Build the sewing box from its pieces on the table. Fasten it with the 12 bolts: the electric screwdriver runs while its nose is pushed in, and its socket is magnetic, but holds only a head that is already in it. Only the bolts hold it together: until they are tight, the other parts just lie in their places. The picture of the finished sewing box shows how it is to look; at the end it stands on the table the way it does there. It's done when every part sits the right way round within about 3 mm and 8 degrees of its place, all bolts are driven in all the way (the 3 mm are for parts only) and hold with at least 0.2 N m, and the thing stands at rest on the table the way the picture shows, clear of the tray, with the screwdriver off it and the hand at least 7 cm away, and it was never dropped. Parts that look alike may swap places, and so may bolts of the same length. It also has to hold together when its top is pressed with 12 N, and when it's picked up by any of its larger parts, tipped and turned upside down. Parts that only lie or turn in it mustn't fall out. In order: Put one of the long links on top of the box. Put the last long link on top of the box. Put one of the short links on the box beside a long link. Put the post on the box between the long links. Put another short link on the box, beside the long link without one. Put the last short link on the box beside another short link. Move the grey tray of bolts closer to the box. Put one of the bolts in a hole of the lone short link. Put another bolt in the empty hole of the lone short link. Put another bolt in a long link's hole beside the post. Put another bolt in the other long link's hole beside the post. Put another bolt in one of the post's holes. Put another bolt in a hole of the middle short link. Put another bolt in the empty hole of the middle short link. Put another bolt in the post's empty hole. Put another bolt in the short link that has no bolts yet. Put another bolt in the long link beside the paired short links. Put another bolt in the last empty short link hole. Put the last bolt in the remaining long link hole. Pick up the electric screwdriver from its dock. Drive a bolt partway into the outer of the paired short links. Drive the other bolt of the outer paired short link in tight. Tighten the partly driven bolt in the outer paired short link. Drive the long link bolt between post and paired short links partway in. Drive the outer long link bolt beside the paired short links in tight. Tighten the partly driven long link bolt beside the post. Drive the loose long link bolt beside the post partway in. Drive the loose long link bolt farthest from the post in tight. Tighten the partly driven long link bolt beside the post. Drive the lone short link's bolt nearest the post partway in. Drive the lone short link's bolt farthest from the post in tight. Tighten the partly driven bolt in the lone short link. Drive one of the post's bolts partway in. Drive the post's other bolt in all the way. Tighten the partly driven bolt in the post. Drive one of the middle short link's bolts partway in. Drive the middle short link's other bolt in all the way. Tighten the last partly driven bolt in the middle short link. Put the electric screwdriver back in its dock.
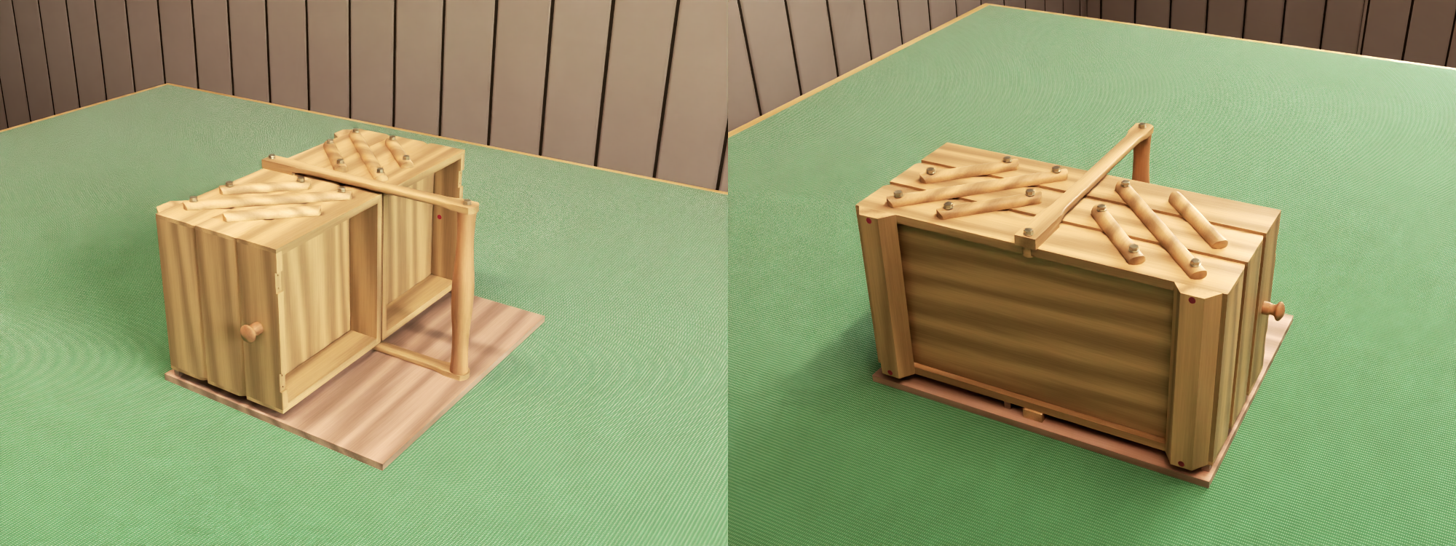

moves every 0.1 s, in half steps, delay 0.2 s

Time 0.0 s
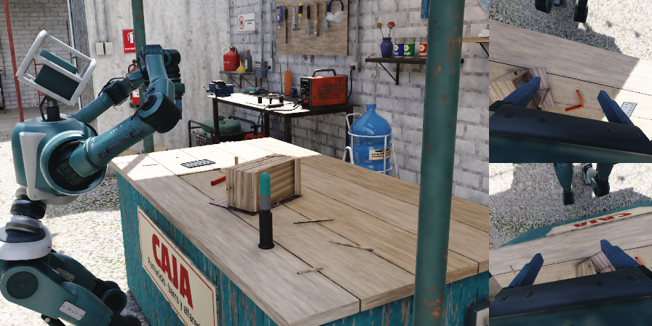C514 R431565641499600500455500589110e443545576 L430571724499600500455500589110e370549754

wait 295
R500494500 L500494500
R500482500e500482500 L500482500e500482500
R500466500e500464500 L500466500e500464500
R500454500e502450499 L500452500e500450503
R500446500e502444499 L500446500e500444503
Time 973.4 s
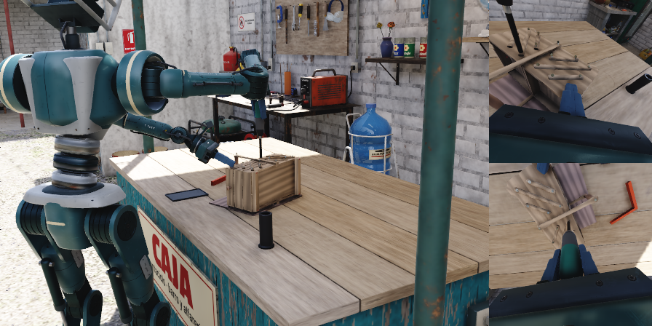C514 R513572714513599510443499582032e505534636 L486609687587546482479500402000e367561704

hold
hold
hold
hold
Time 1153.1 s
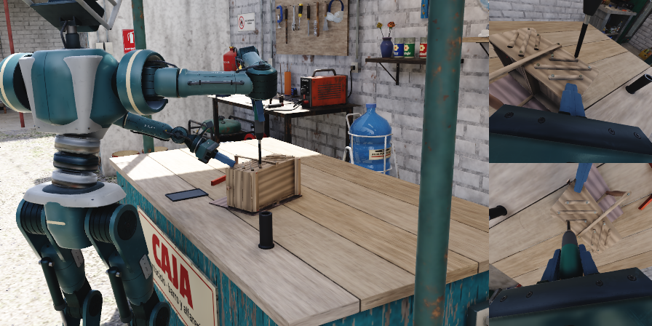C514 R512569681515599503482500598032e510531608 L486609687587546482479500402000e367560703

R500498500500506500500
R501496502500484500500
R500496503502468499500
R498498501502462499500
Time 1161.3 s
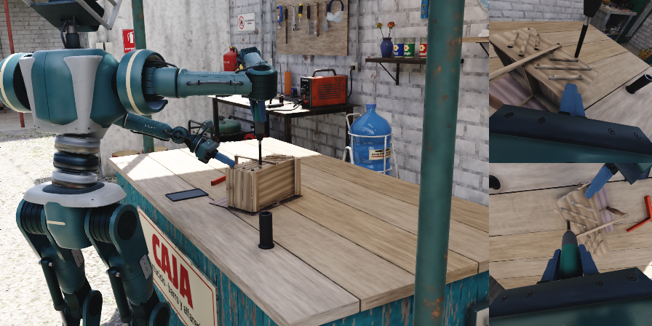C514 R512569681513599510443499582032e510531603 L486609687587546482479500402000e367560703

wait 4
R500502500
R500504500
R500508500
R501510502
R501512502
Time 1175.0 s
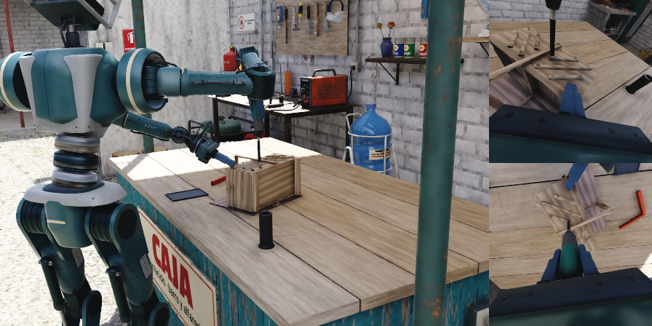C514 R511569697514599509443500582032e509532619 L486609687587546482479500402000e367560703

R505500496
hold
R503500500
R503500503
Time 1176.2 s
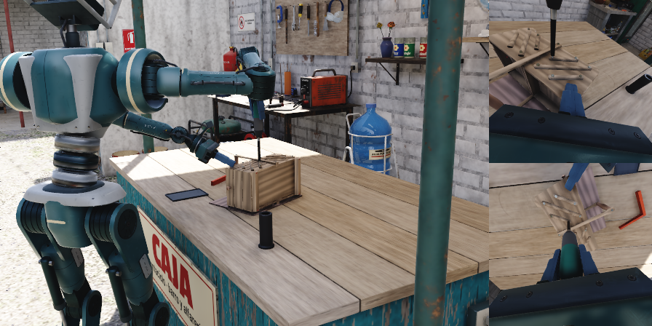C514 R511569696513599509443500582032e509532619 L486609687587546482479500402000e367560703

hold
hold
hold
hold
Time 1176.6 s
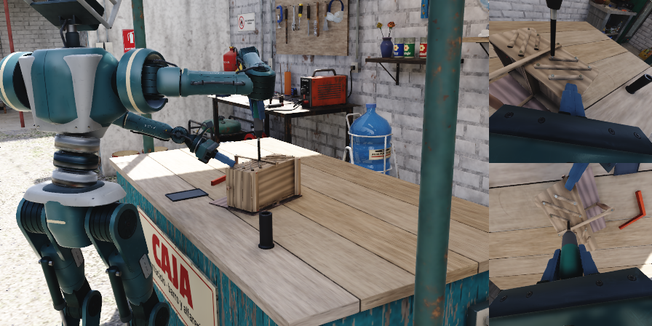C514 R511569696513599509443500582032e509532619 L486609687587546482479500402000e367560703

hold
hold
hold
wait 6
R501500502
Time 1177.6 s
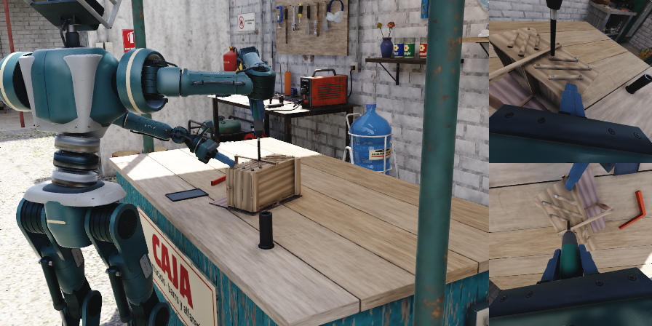C514 R511569696513599509443500582032e509532619 L486609687587546482479500402000e367560703

hold
R501500502
R504500502
R503500500
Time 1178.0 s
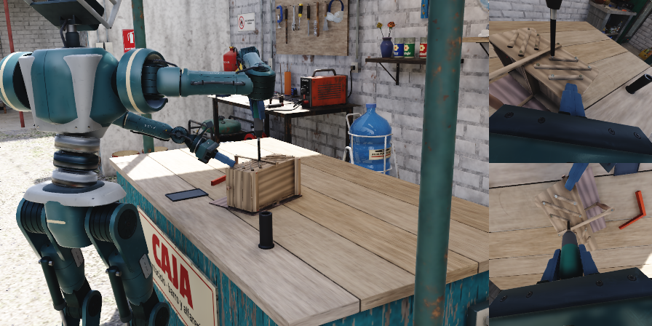C514 R511569697513599509443500582032e509532619 L486609687587546482479500402000e367560703

R503500497
R500500494
R498500494
R495502497
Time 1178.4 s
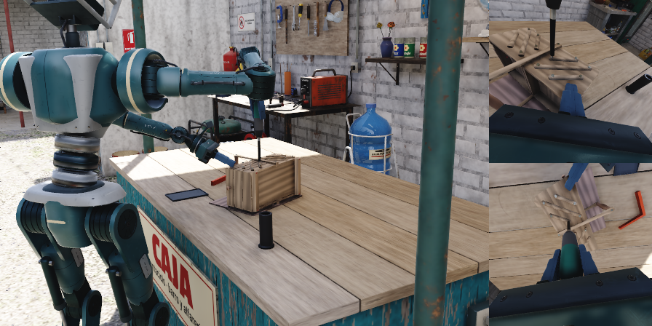C514 R512569696513599509443499582032e509532619 L486609687587546482479500402000e367560703

R494502500
R496502501
R497502505
R500502506
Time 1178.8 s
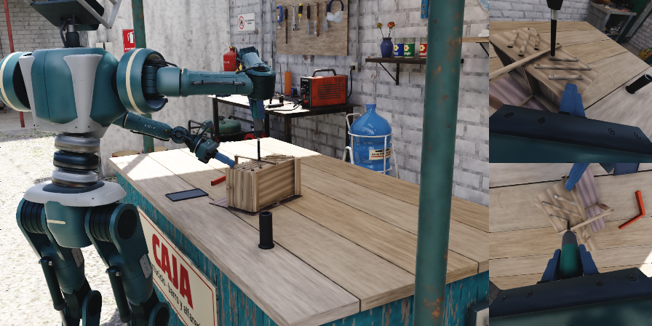C514 R511569696514599510443500582032e509532619 L486609687587546482479500402000e367560703

R502502506
R504502502
R504502499
R503502497
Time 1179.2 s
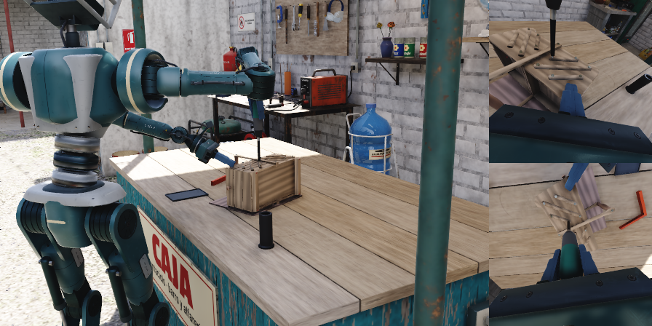C514 R511569697513599508443501582032e509532620 L486609687587546482479500402000e367560703

R499502498
hold
hold
hold
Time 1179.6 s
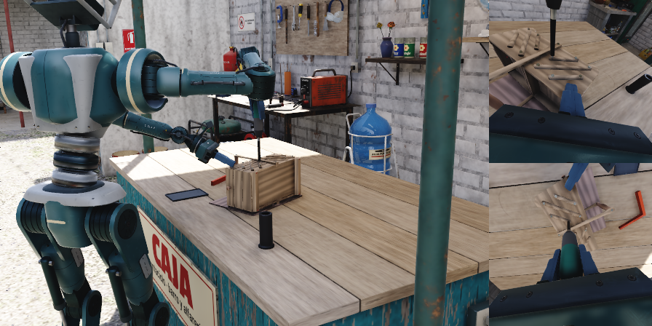C514 R511569696513599509443500582032e509533619 L486609687587546482479500402000e367560703

hold
hold
hold
hold
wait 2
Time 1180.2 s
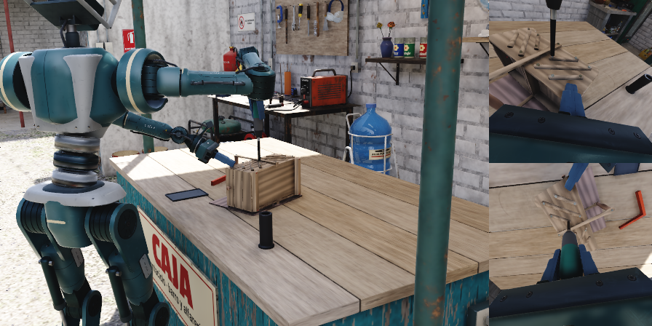C514 R511569696513599509443500582032e509533619 L486609687587546482479500402000e367560703

hold
hold
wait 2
R500504500
R500506500
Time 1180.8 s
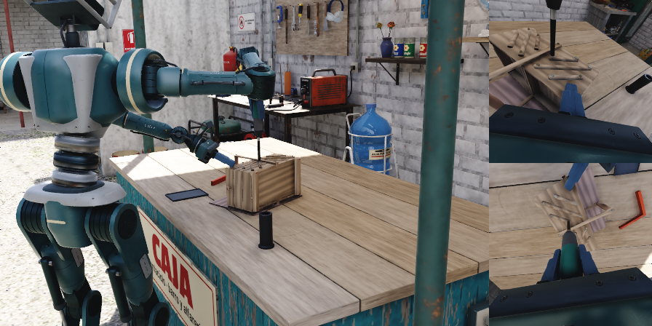C514 R511569696513599509443500582032e509533619 L486609687587546482479500402000e367560703

R502510499
R502510499
R502512499
R503512500
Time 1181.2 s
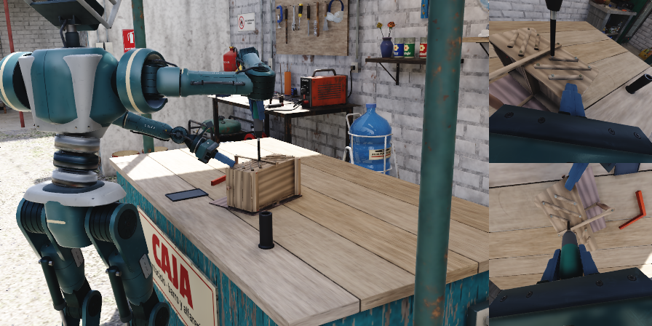C514 R511570696513599509443500582032e509533619 L486609687587546482479500402000e367560703

hold
R502510499
hold
hold
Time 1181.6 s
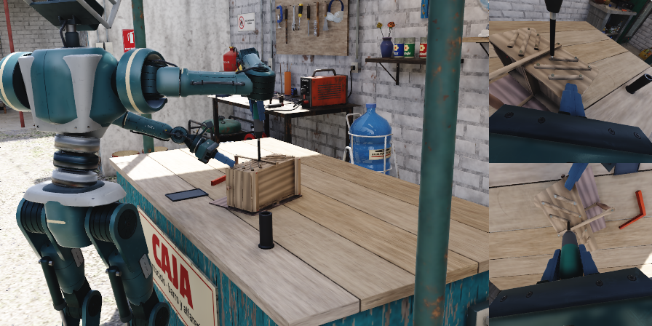C514 R511570696513599510443500582032e509533619 L486609687587546482479500402000e367560703

R502510499
hold
R502510499
hold
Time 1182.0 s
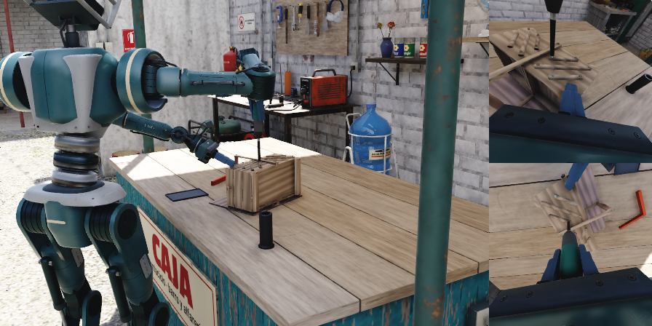C514 R511570696513599510443500582032e509533619 L486609687587546482479500402000e367560703

R502510499
hold
R502512499
hold
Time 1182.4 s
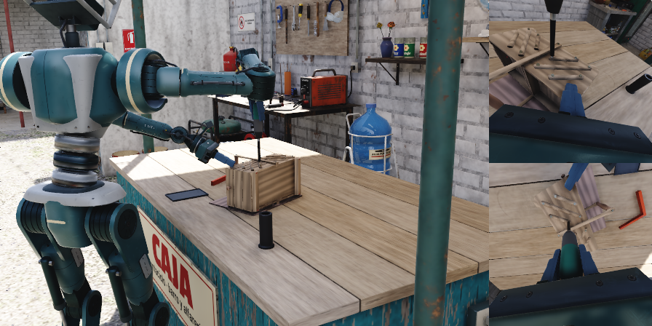C514 R511571696513599510443500582032e509533619 L486609687587546482479500402000e367560703

hold
hold
hold
hold
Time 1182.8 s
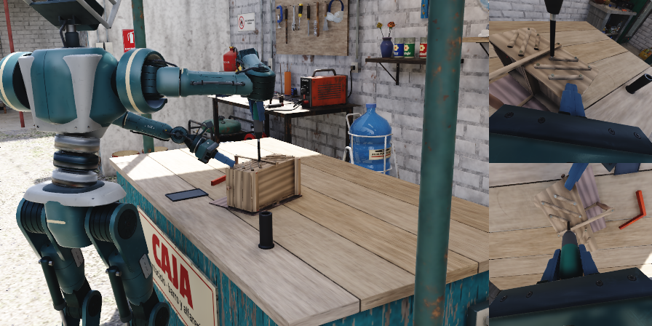C514 R511571696514599510443500582032e509533619 L486609687587546482479500402000e367560703

hold
hold
R500510500
hold
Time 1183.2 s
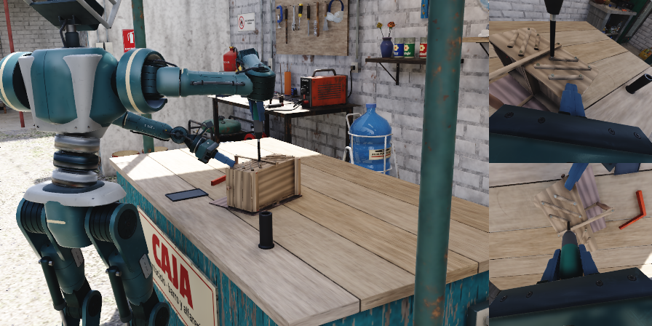C514 R511571696513599510443500582032e509533619 L486609687587546482479500402000e367560703

hold
R502510499
hold
hold
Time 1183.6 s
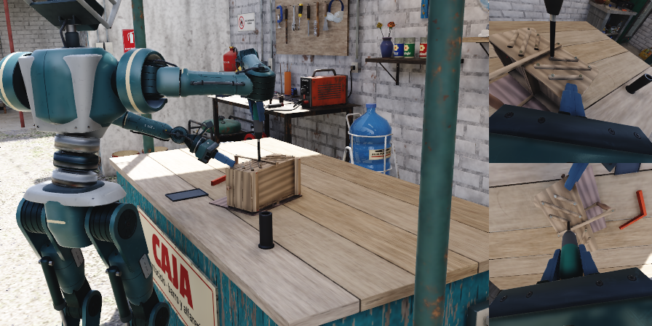C514 R511571696514599510443500582032e509533619 L486609687587546482479500402000e367560703

R500510500
hold
hold
hold
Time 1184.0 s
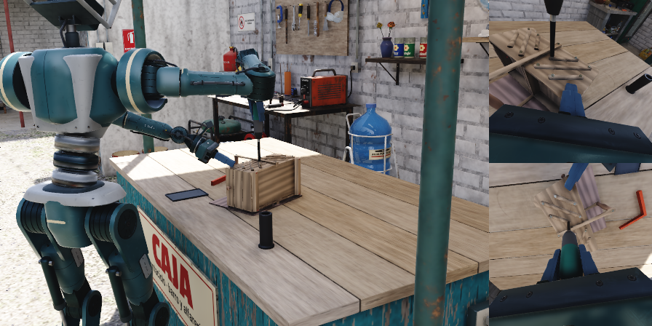C514 R511571696514599510443500582032e509533619 L486609687587546482479500402000e367560703

R502510499
R502512499
hold
hold
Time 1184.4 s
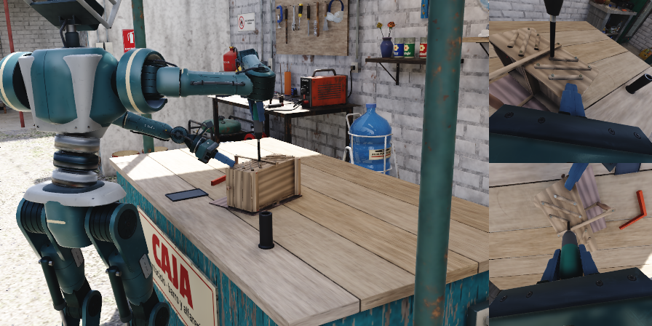C514 R511571696514599510443500582032e509533619 L486609687587546482479500402000e367560703

hold
hold
hold
hold
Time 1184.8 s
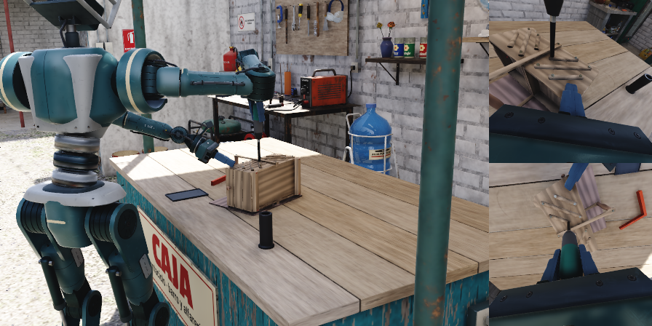C514 R511571696514599510443500582032e509533619 L486609687587546482479500402000e367560703

hold
hold
hold
R502510499
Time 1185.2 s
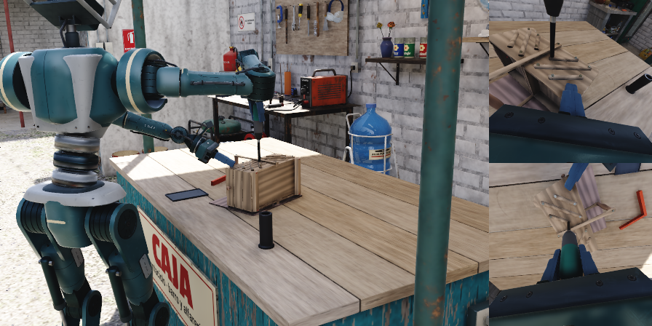C514 R511571696514599510443500582032e509533619 L486609687587546482479500402000e367560703

hold
hold
hold
hold
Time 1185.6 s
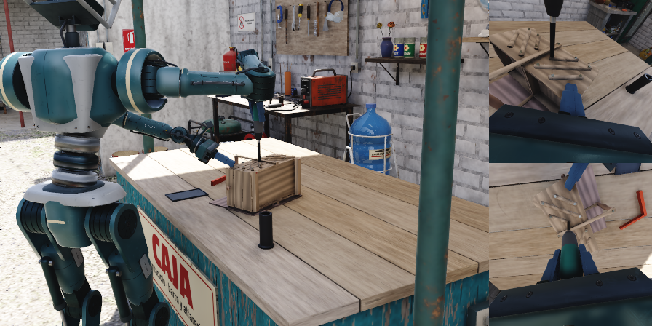C514 R511572696514599510443500582032e509533619 L486609687587546482479500402000e367560703

R502510499
hold
hold
hold
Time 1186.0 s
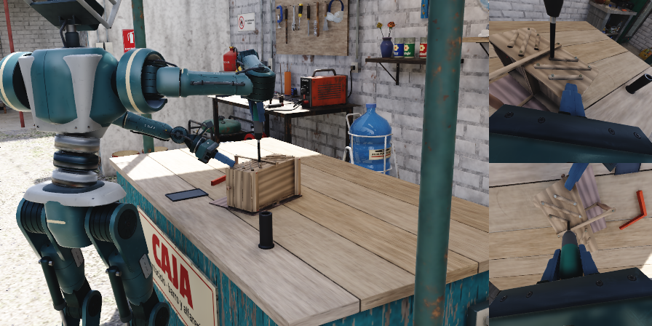C514 R511572696514599510443500582032e509533618 L486609687587546482479500402000e367560703

hold
hold
R502510499
hold
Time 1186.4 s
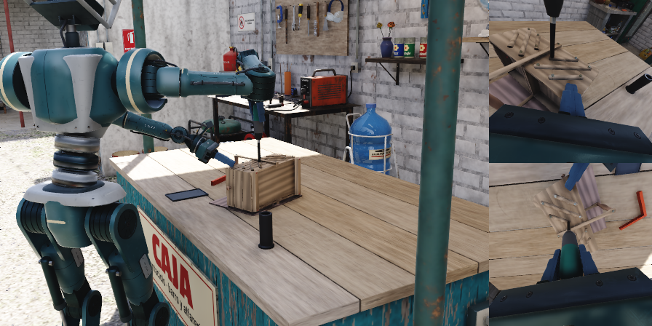C514 R511572696513599510443500582032e509533618 L486609687587546482479500402000e367560703

R502512499498500501500
hold
hold
hold
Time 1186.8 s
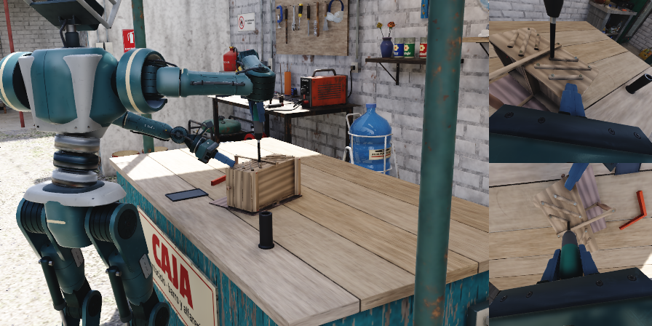C514 R511572696513599510443499582032e509533618 L486609687587546482479500402000e367560703

hold
hold
hold
hold
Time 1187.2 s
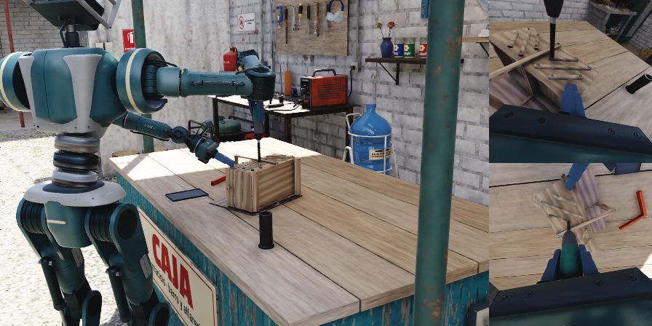C514 R511572696513599510443499582032e509533618 L486609687587546482479500402000e367560703

hold
hold
hold
hold
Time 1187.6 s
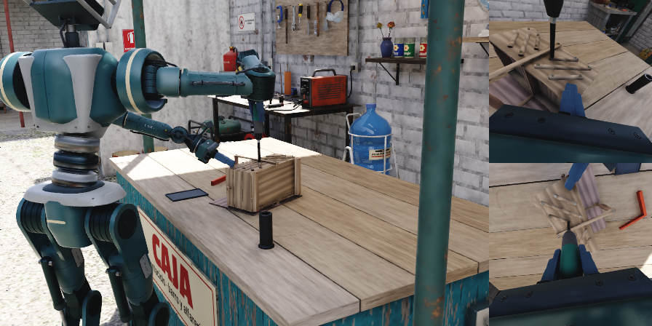C514 R511572696513599510443499582032e509533618 L486609687587546482479500402000e367560703

hold
hold
hold
hold
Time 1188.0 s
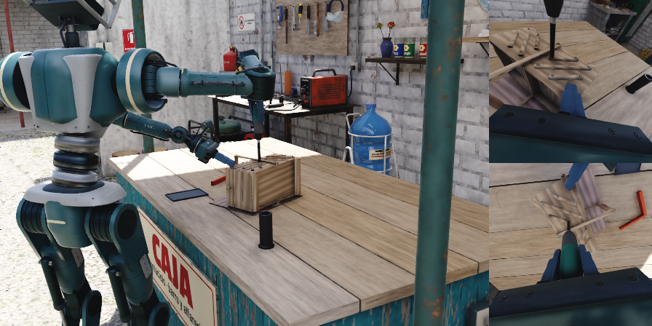C514 R511572696513599510443499582032e509533618 L486609687587546482479500402000e367560703

hold
hold
hold
hold
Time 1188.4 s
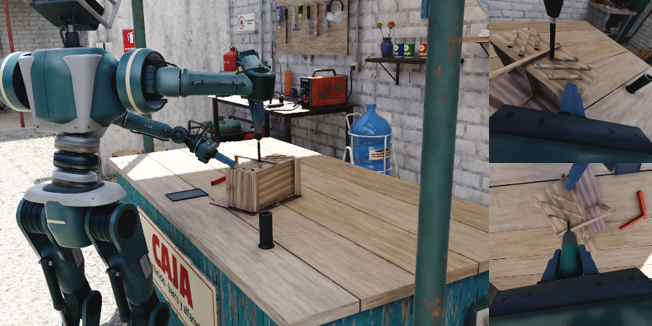C514 R511572696513599510443499582032e509533618 L486609687587546482479500402000e367560703

hold
hold
hold
hold
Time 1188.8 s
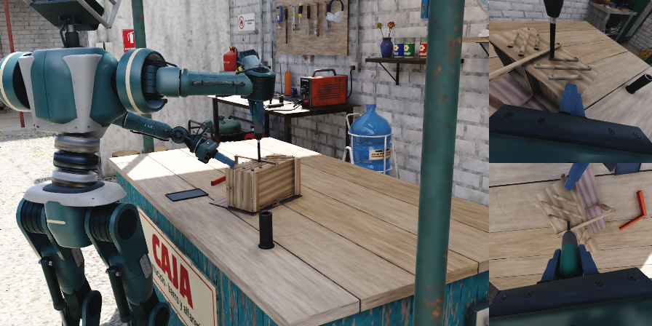C514 R511572696513599510443499582032e509533618 L486609687587546482479500402000e367560703

hold
hold
R500494500
R498466501
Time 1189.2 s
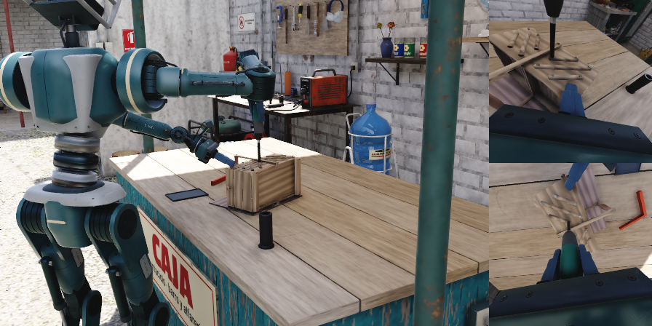C514 R511572696513599510443499582032e509533618 L486609687587546482479500402000e367560703

R499454498
R499458496
R501478483
R505492464
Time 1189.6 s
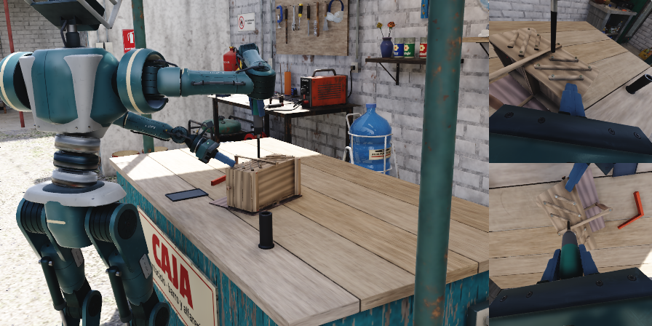C514 R511565696513599509443500582032e509531620 L486609687587546482479500402000e367560703

R508498448
R508502442
R506502452
R505502466
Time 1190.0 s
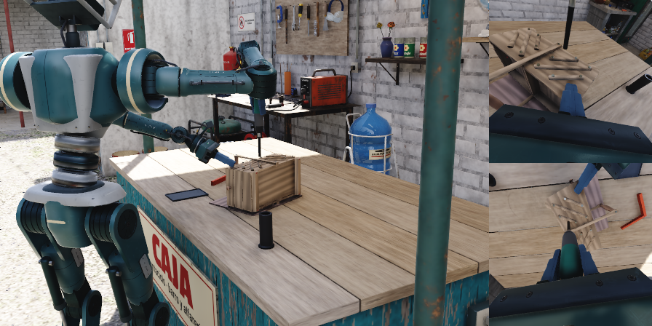C514 R512564687513599509443500582032e510531610 L486609687587546482479500402000e367560703

R503500482
R502500493
hold
hold
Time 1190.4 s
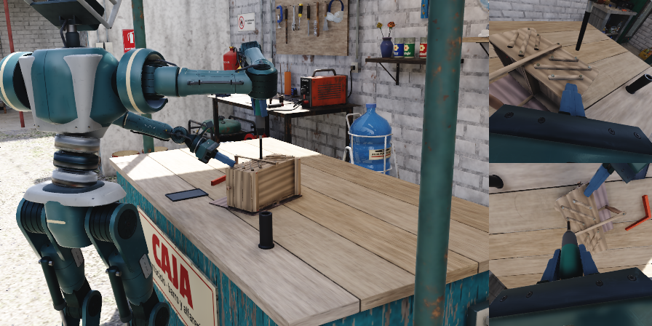C514 R513565682513599509443500582032e510530605 L486609687587546482479500402000e367560703

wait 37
R499502498
R495512497
R495516497
R496516498
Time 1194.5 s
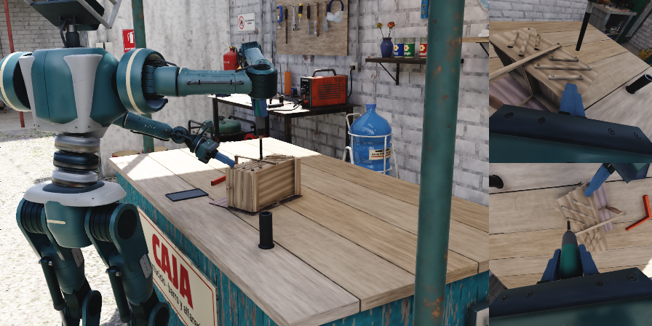C514 R513566682513599509443500582032e510530605 L486609687587546482479500402000e367560703

R499512498
R499508498
hold
R498502501
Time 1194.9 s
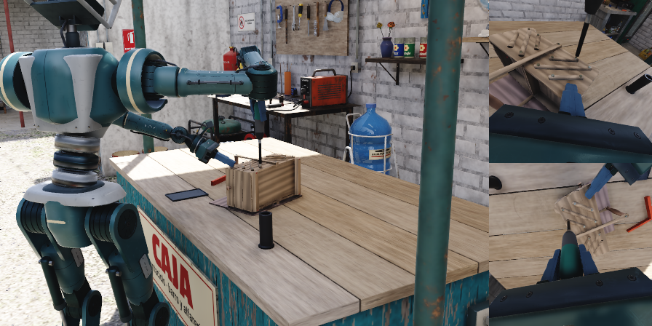C514 R512569681513599509443500582032e510531604 L486609687587546482479500402000e367560703

hold
R498502501
R500502500
R500504500
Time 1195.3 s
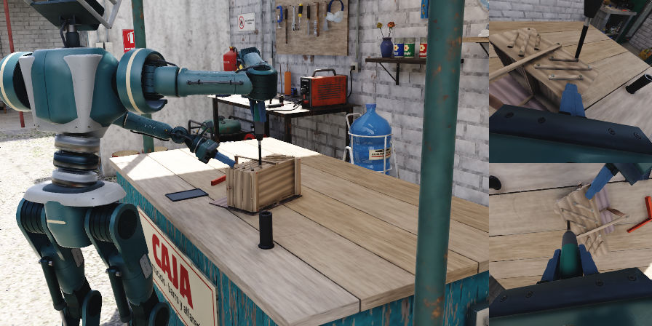C514 R512570682513599509443500582032e510531604 L486609687587546482479500402000e367560703

R500506500
hold
R500508500
R501510502
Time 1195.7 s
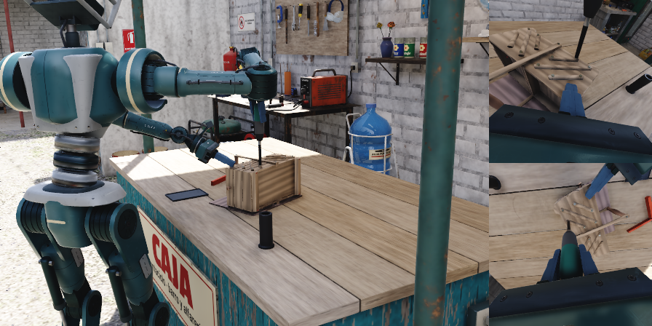C514 R512570682513599509443500582032e510531604 L486609687587546482479500402000e367560703

R501512502
R501514502
hold
hold
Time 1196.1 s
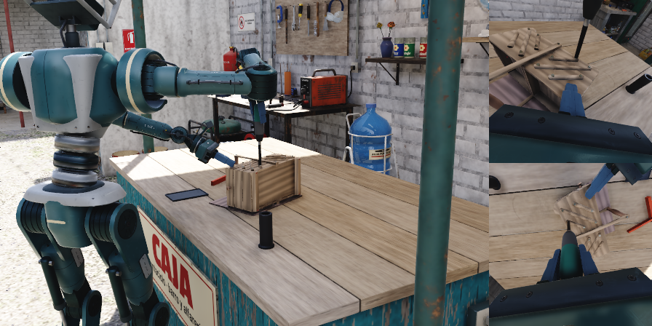C514 R511570682513599510443499582032e510531604 L486609687587546482479500402000e367560703

hold
R500510500
hold
hold
